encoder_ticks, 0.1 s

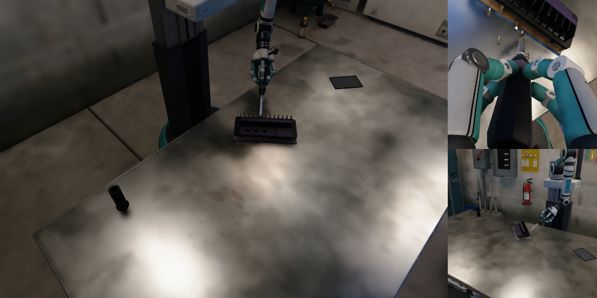R joints -33 59 128 -103 51 -59, 447 25 119, 49 -59 -64, -86 -41 -29, 26, tips 0 -22 143, 15 -5 143, 4 17 142, -19 15 144, -25 -11 145. Torso joints 832. Base. Camera 1103 -917 973, -45 47 -76, 73 69 -1
1672,2718,3505,878,2628,1377,26,0,-22,143,15,-5,143,4,17,142,-19,15,144,-25,-11,145,832,0,0,2048

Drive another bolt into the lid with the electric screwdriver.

1610,2773,3465,937,2678,1360,11,-3,2,127,-12,3,124,-5,-8,124,2,-19,113,13,6,113,832,0,0,2048
